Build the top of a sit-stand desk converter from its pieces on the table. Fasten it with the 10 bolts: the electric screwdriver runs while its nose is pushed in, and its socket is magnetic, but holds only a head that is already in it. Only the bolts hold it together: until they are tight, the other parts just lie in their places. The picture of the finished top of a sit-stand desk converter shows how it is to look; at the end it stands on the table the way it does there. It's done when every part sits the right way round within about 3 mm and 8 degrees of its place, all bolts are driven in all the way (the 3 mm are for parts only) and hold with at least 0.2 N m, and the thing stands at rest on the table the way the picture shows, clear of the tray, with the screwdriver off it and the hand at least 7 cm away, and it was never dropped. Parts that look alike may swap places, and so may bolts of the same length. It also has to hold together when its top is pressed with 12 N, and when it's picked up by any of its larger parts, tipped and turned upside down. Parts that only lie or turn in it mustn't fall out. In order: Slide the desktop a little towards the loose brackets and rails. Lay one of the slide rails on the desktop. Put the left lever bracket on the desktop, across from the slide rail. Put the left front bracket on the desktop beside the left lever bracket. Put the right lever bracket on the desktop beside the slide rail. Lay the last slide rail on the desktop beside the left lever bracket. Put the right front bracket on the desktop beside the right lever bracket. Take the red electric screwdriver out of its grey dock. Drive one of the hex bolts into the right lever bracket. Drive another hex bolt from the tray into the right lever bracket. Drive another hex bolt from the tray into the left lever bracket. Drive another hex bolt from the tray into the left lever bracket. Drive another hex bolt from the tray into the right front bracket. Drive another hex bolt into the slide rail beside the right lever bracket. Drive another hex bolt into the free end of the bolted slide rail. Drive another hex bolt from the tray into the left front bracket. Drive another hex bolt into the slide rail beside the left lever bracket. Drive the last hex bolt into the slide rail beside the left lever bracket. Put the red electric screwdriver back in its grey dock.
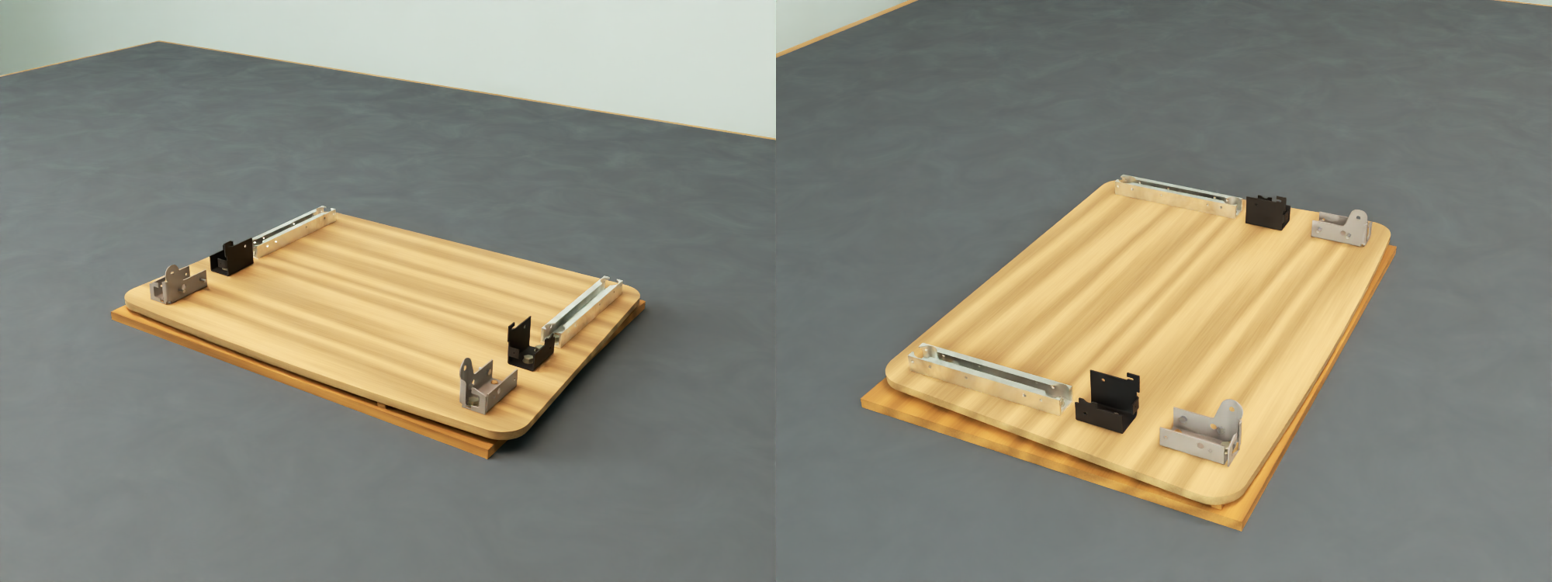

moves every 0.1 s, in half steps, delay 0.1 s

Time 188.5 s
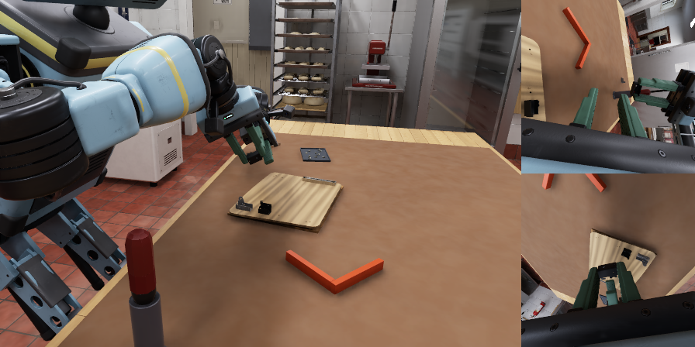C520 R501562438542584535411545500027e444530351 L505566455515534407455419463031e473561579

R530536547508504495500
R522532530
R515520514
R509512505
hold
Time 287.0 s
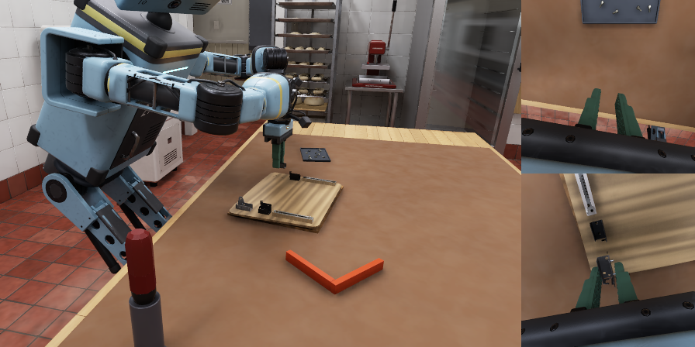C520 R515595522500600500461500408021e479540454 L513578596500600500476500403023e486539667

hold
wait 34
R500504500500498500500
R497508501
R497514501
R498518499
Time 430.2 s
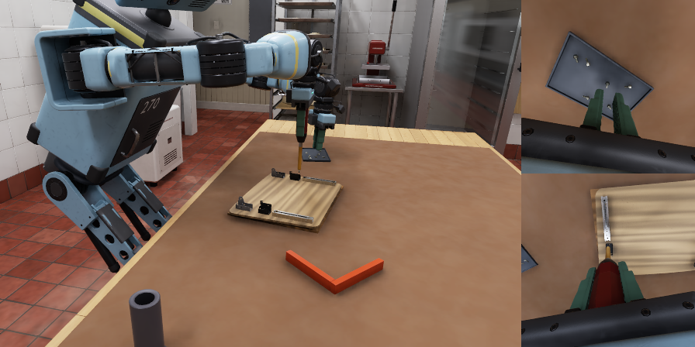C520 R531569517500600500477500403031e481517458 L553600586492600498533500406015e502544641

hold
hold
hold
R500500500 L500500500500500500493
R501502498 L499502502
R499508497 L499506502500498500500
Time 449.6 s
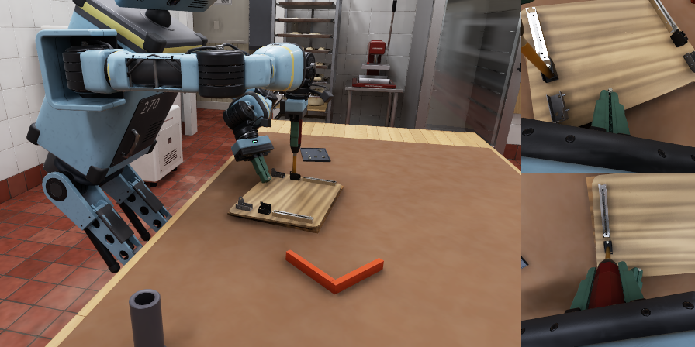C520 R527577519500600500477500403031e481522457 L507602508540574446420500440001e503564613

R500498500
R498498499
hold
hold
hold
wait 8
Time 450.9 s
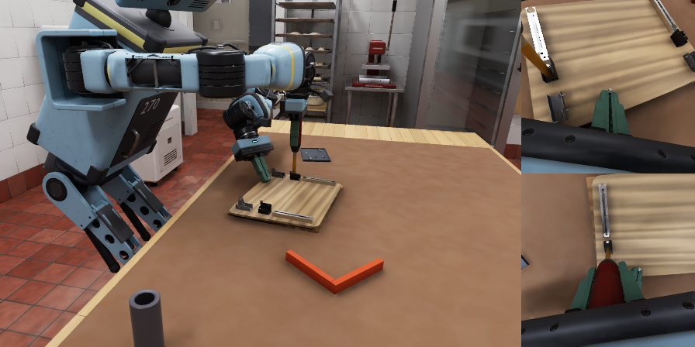C520 R527577519501600500477500403031e481522456 L507602508540574446420500440001e503564613

R500496500
R500490500
R498478499
R497466501
R497456501502498501500 L499502502
R497448501504494500500 L498498503
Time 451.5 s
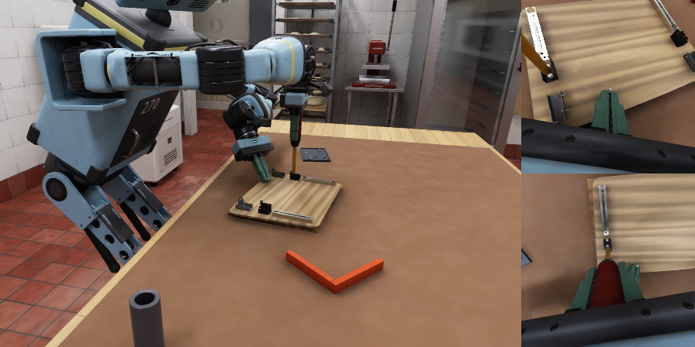C520 R526572519500600500477500403031e481520456 L507602508540574446420500440001e503564613

R494446499508490498500 L494490506
R487450499514484497500e488480474 L491478511e507484507
R484460500518478497500 L489466519501502498500
R481468500523474497500 L489458526501506498500
R478474501524472498500 L494460536500512500500
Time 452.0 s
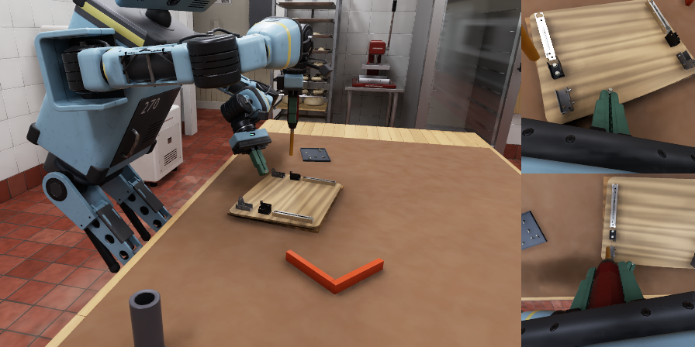C520 R524559518501599512492512401031e479516451 L505596512540574446419500441001e504561615

R478472498524472496500 L503464542497518501500
R477472500524472496500 L513472548497526501500
R477474500523474497500 L523480551498532499500
R480480502520476498500 L528486557498536499500e484444591
R484490504517480499500 L528488557498536499500
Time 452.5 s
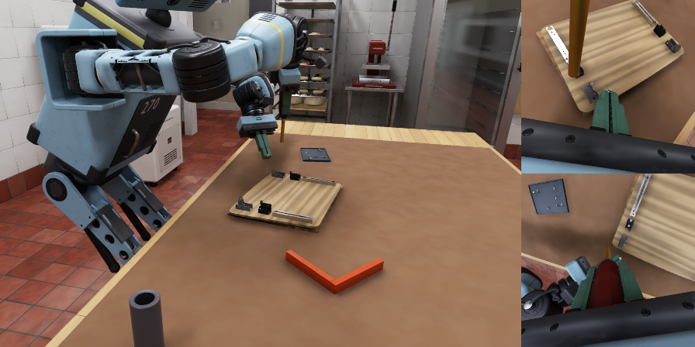C520 R517552518498594534518533407031e474520441 L508589525527573438408500461001e504552633

R488496504513484498500 L525488548497534501500
R491504504509490501500 L518488537497530501500
R498504503504496500500 L513486522498522499500
R501504503 L507490511498514499500
L503494502
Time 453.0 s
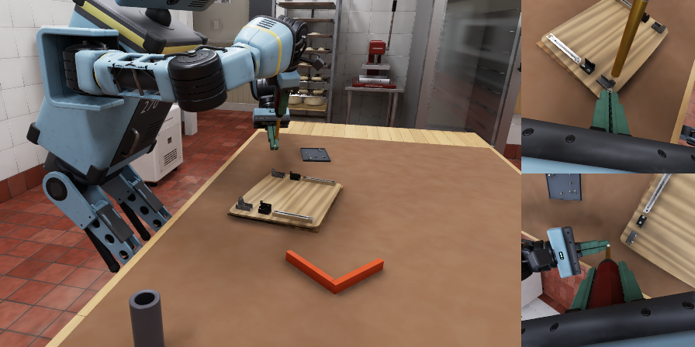C520 R515552519495591542528541413031e472524438 L513585535509572431401500487001e499539649

L499496497500502500500
hold
hold
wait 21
R499500502
R498506503
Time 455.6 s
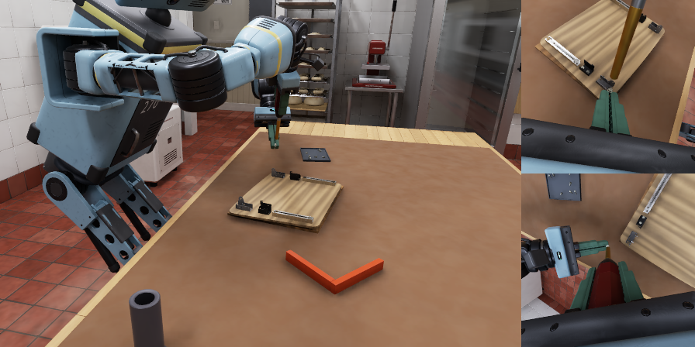C520 R515552519495591541527541413031e472524438 L513584535508572431401500488001e499539649

R498512503
R499514506
R499514509
R498514508
R499510506
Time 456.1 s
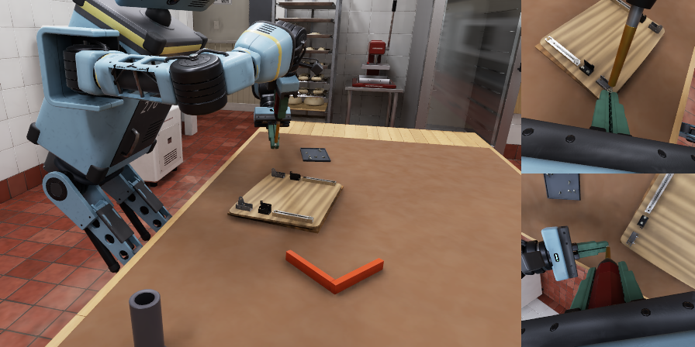C520 R515556521495591541528541413031e473526439 L513584535508572431401500488001e499539649

R501506503500504500500
R499504502501508503500
R500504500500516507500
R499502502498524511500
R501500503499530513500e500488500
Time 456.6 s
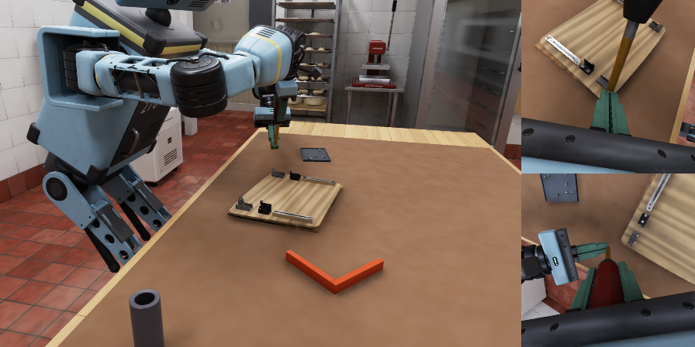C520 R515558522495591542518542411031e473526439 L513585535508572431401500488001e499539649

R501500503498534515500
R499502502498534515500
R499504502498534515500
R500500500500534516500 L500498500
R500500500500534516500
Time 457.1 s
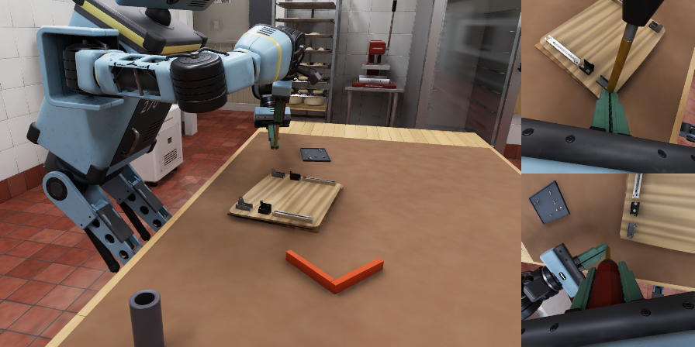C520 R515558522495591541483540410031e473524439 L513585535508572431401500488001e499539649

R500500500498534515500
R500500500498534515500
R500500500498534515500
R500500500498532515500
R500500500498532515500e500488500
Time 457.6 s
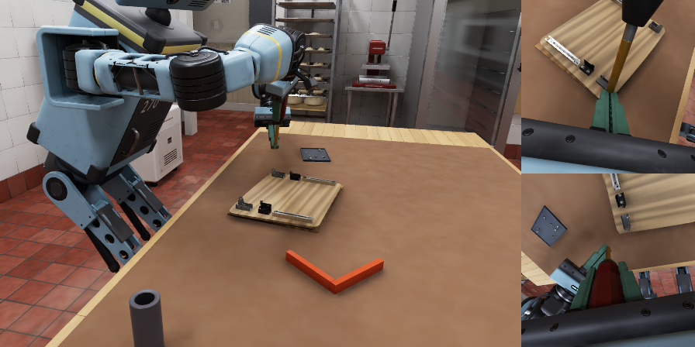C520 R515558522495591542452535419031e472524438 L513584535508572431401500488001e499539649

R500500500498534515500
R500500500498534515500
R500500500499528513500
R500500500498516508500
R500500500499504502500
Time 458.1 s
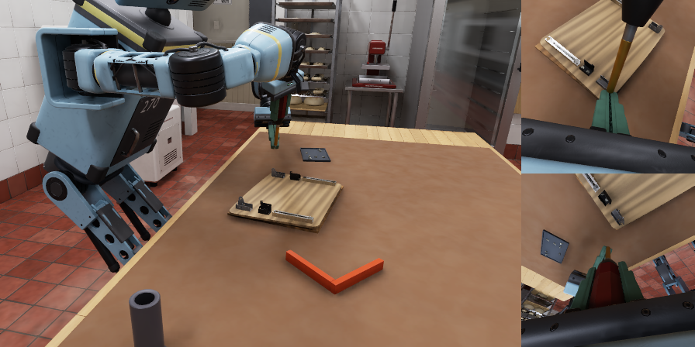C520 R515558522495591542426525437031e472522438 L513584535508572431401500488001e499539649

R500500500501488494500
R500500500502478489500
R500500500500478488500
R499500502500484493500
R499500502499492497500
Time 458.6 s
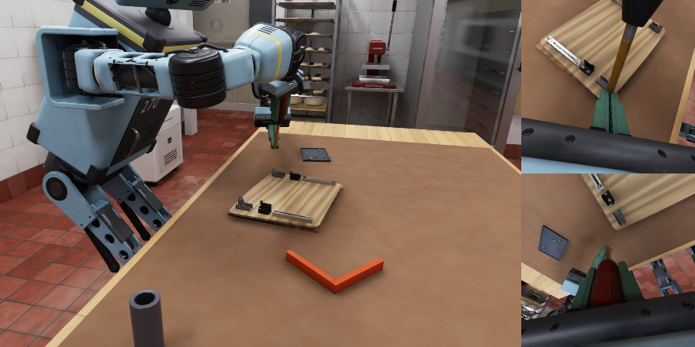C520 R515558522495591542434529430031e472523438 L513584535509572431401500488001e499539649

hold
R500500500
hold
hold
hold
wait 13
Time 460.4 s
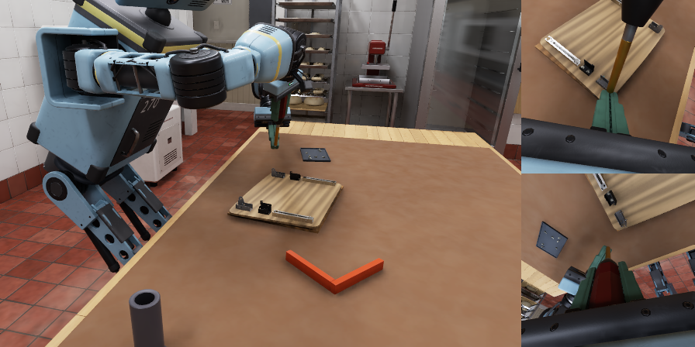C520 R515558522495591542437529428031e472523438 L513584535508572431401500488001e499539649

hold
hold
hold
hold
hold
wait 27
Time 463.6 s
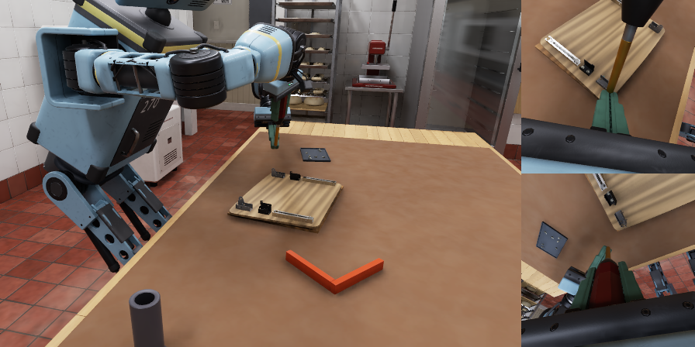C520 R515558522495591542437529428031e472523438 L513584535508572431401500488001e499539649

hold
hold
hold
hold
hold
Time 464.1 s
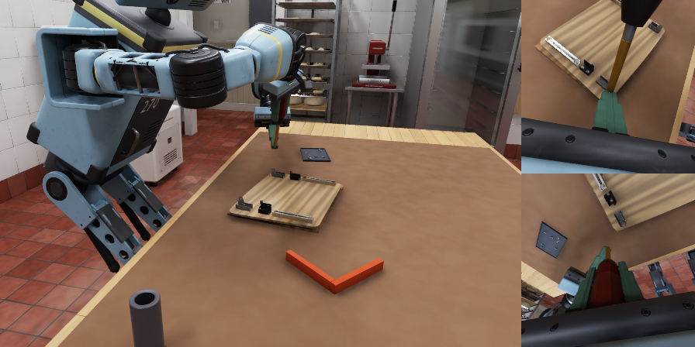C520 R515558522495591541437529428031e472523439 L513584535508572431401500488000e499539649

L499502497500500500515
L499502497
hold
hold
R500498500501500498500
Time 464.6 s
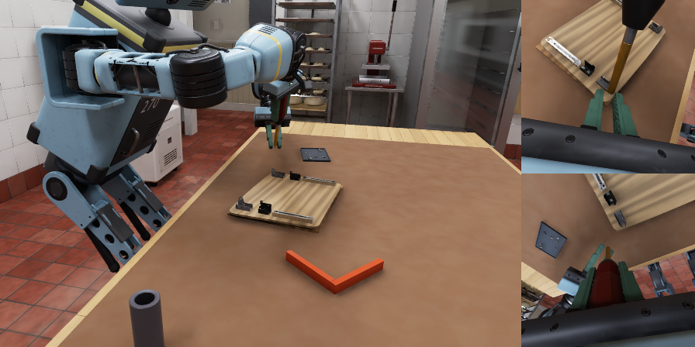C520 R515558522495591541437529428031e472523439 L514584534509572431401501488015e499539649

hold
hold
R501496498
R501494498 L499498502
R501492491498498499500 L500494504
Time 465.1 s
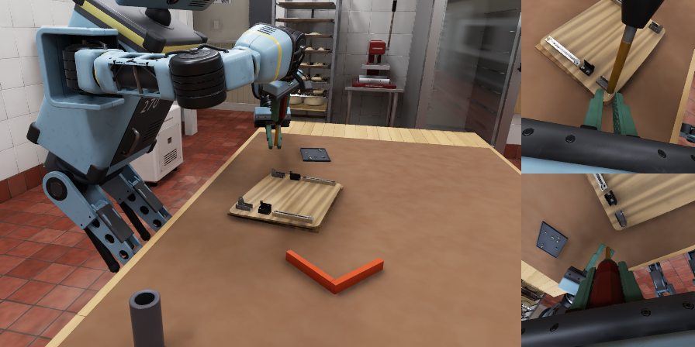C520 R515558522495591542437530428031e472523438 L513584534509572431401500488015e499539649

R497490482 L498488511
R492490463494494499500 L499482521
R489492442488488497500e480484471 L505476531503500502500
R485500421484484495500 L514478542509496505500
R480512403483480494500 L523484547515492507500e492470521
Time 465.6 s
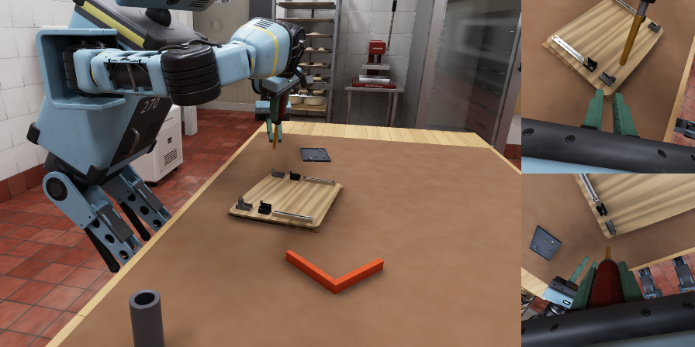C520 R512556509495594533444525421031e468520432 L515580542508574433401499487015e497535654

R479516396481478493500 L538496549520490510500
R480516394478478494500e455490454 L549510551525488513500
R481512392476478493500 L556518551528486515500
R479510393476478493500 L557522549531484514500
R481516397478480494500 L556524551533484515500
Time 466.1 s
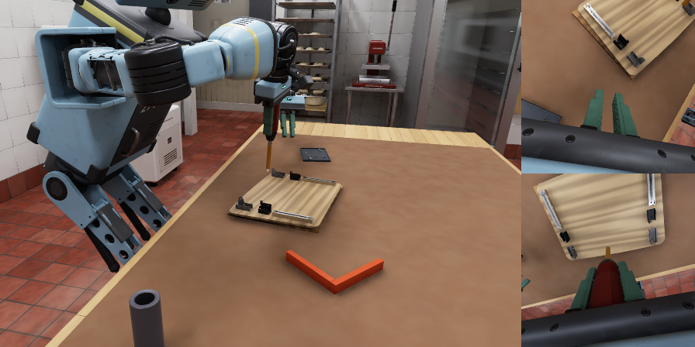C520 R507560483496599515462513408031e458519421 L526581554506587451403493475015e497530655

R485518406481480493500 L557522549532484513500
R488524424484484495500 L559522550531484510500
R491526445488490497500 L559520550531482510500
R495524469494494499500e481502489 L559520553531482510500
R497520486498496499500 L559518553533482508500
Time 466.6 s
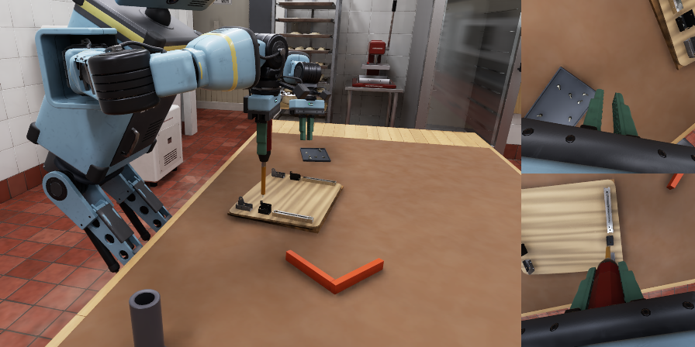C520 R504567462500600500476500403031e446521413 L542587568501598479410491458015e502527647

R498512496 L557518549532482505500
R500506500 L550524545529484506500
L539528536523488505500
L527534526518492502500
R499498502 L514534516512494500500
